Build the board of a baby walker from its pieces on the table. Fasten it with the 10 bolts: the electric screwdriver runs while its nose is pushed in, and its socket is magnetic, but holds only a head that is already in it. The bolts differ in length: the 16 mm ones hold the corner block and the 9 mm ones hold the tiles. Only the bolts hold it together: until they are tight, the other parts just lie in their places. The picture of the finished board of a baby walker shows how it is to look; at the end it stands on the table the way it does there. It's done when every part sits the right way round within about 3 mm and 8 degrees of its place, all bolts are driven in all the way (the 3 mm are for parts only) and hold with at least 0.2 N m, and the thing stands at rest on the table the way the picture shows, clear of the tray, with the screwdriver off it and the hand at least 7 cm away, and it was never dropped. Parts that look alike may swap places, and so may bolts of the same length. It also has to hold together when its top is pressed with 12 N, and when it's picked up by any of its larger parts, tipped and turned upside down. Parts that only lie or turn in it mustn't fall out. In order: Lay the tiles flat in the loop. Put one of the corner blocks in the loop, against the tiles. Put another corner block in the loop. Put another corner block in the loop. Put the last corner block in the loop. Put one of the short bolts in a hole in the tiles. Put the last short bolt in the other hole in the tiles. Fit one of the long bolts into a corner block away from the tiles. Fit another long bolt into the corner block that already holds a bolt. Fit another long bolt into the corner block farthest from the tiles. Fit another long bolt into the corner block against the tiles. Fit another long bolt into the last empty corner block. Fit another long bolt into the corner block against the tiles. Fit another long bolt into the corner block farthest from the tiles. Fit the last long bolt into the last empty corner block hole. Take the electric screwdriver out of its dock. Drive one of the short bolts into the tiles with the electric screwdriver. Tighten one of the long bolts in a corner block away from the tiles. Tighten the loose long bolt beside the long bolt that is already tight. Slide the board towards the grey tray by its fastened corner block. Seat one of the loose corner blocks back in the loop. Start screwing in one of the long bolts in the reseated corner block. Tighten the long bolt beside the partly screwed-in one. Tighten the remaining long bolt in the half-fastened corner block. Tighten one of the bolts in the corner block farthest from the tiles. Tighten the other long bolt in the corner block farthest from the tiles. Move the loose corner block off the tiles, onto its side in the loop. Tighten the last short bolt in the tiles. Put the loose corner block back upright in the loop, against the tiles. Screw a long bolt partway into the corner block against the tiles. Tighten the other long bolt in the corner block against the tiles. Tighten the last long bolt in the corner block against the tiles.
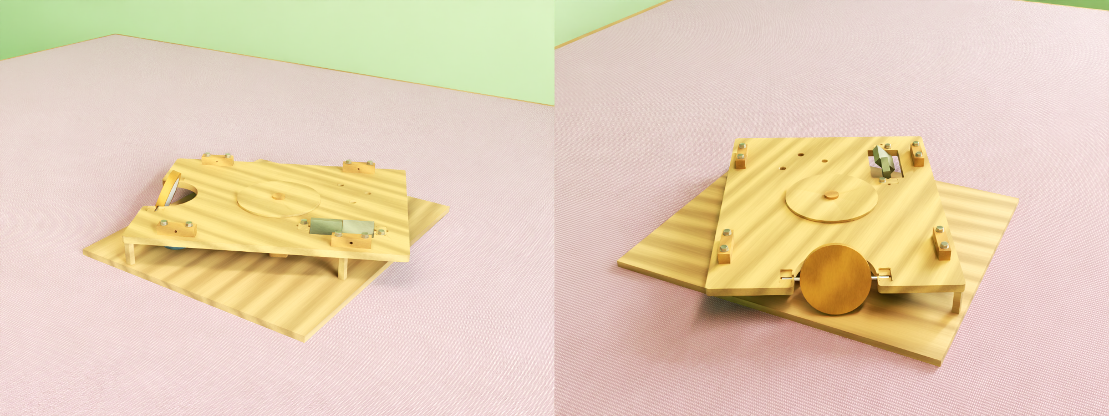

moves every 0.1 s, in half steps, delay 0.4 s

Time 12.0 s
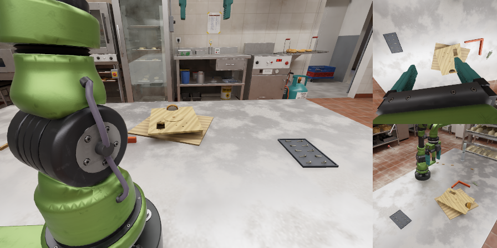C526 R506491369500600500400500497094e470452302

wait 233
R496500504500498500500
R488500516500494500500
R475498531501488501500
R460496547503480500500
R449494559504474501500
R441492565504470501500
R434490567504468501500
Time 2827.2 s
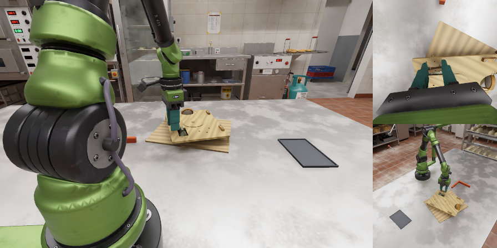C526 R483568378500600500465500594034e471458322

R500498508500466500500
R500498508500466500500
R500498508500464500500
R500498508500464500500
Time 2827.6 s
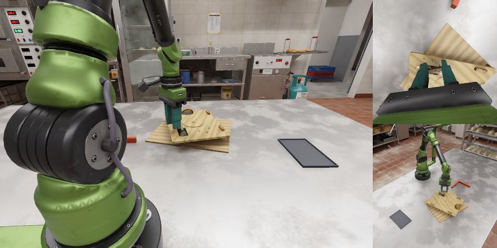C526 R483568380500600500442500581034e473459323

R500498508500466500500
R502498507500466500500
R500500508500464500500
R500500508500464500500
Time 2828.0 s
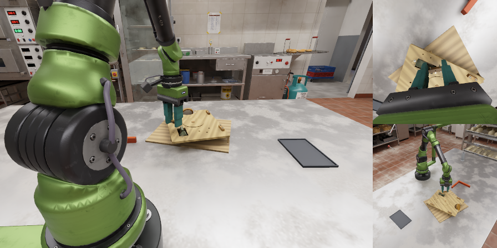C526 R483567382500600500423500563034e474459323

R500500508500466500500
R500500508500466500500
R502500507500466500500
R499500507500466500500
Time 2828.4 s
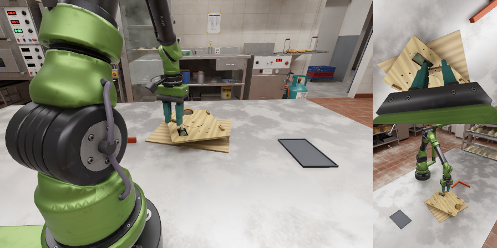C526 R483567384500600500409500541034e475460324

R499500507500464500500
R500498508500464500500
R500498508500466500500
R500500508500466500500
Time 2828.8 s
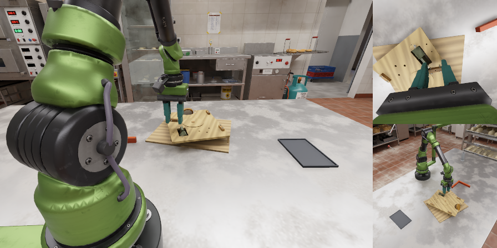C526 R484567385500600500401500517034e477460325

R502500507500466500500
R502500507500466500500
R499500507500464500500
R498500509500464500500
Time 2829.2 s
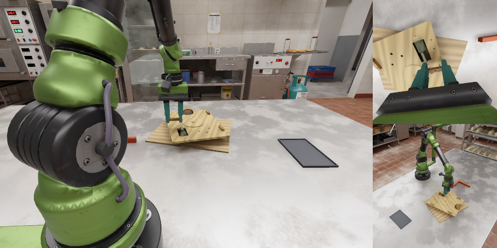C526 R484567387500600500400500491034e478461326

R499500510500466500500
R500502508500466500500
R499502507500464500500
R499500507500466500500
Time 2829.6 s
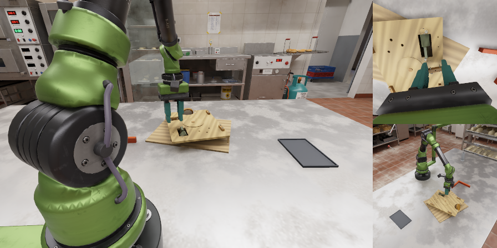C526 R483567389500600500406500465034e480462327

R500500508500466500500
R502500507500464500500e517506502
R502502507500464500500
R502502507500466500500
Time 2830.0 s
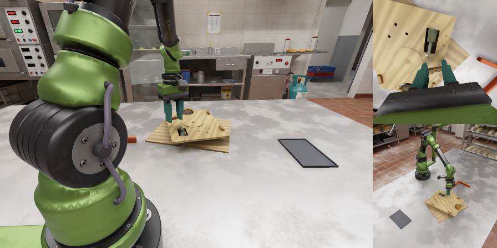C526 R483567390500600500418500442034e481463328

R500502508500466500500
R499502510501466501500
R498502509500466500500
R499502507500466500500
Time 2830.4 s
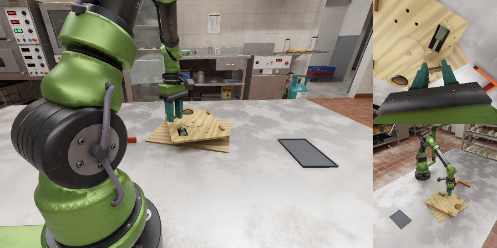C526 R484567392500600500436500423034e484464329

R498502509500464500500
R498504509500464500500
R499504507500466500500
R499506507500466500500
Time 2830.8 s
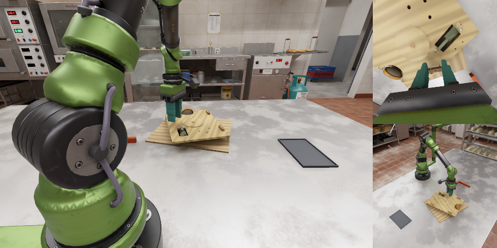C526 R483568394500600500458500409034e486466330

R500506508500468500500
R502506507500472500500
R500504506500480500500
R499502501500488500500
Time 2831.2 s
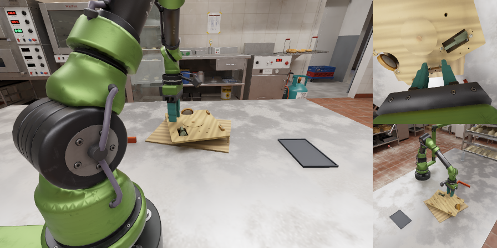C526 R483568395500600500483500402034e488467331

hold
hold
hold
hold
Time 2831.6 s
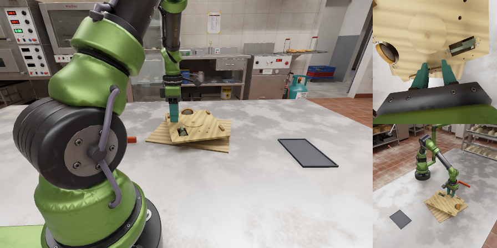C526 R483570397500600499501499400034e489469333

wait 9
R501502501
R501504501
R503508500
R501510499
R500510500
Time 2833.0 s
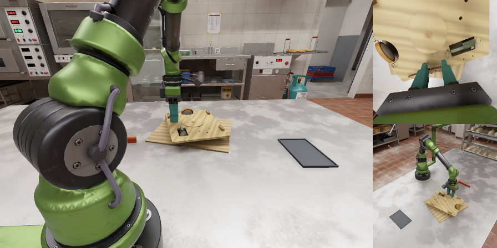C526 R483570397500600499502499400034e489469333

R500508500
R501508501
R501508501
R500506500
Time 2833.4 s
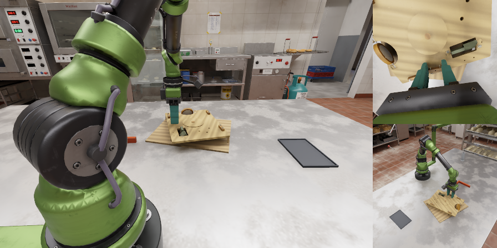C526 R483571397500600499502499400034e490470333

R500506500
R500506500
R500500500
hold
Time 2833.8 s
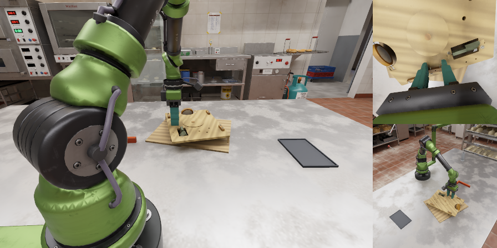C526 R483573397500600499502499400034e490471334

hold
hold
hold
hold
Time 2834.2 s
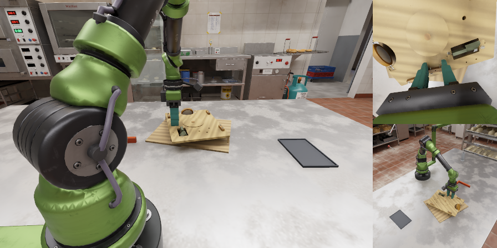C526 R483573397500600499502499400034e490471334

hold
R499500501500500500514
R499500501500500500512
R500500500
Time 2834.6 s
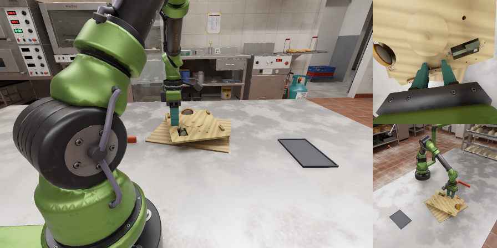C526 R483573397500600499502499400034e490471334

hold
hold
hold
hold
hold
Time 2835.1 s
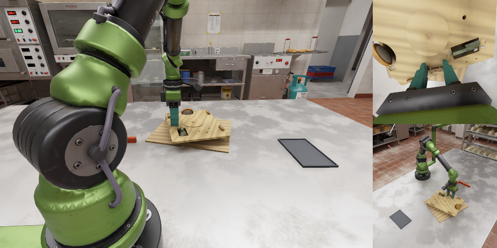C526 R483573397500600499502499400046e490471334

hold
hold
hold
hold
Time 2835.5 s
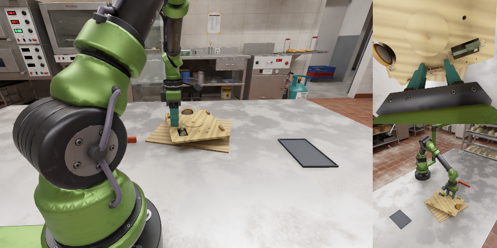C526 R483573397500600499502499400046e490471334

R500498500
R500496500
R500490500
R499486499
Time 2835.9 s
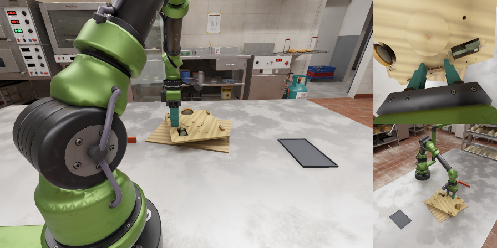C526 R483573397500600499502499400046e490471334

R499482499
R499482499
R500484500
R500490500
